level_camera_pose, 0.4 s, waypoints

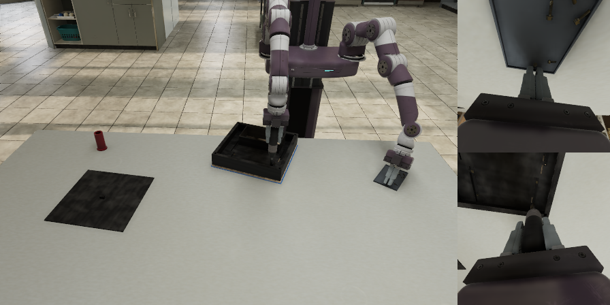R 178 691 1104, 0 100 0, 100 0 -6, 35. L 650 853 1040, -30 90 -32, 74 0 -68, 5. Base. Camera 877, 0 56 83, 100 0 0
R544673526500600500600500494035 L663713510470590468574500432005 B500500500

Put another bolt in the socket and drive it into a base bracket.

R544673526500600500600500494025 L662715510470590468574500433007
